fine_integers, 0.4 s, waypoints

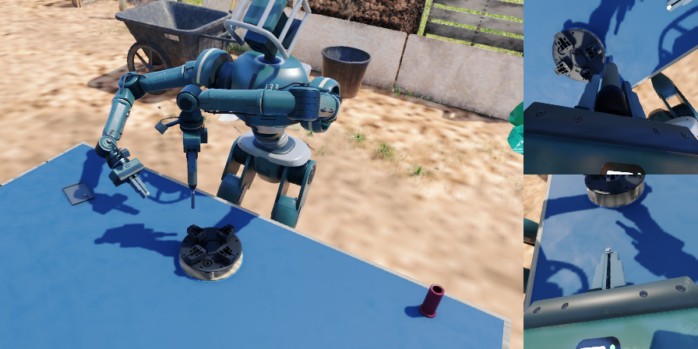R 438 -228 81, 7 82 -57, 100 -3 8, 3. L 438 -23 282, 0 0 -100, -79 -62 0, 35. Base. Camera 1268 615 980, -74 -36 -57, -48 87 7
43793,-22779,8124,-16573,-16779,-9426,254,43799,-2330,28220,-28230,13778,-44,3460,0,0,0

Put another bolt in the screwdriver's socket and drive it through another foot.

41985,-12926,8347,-14855,-13931,-11250,0,42098,-4086,28223,-30457,7710,-34,24,-10,-36,1
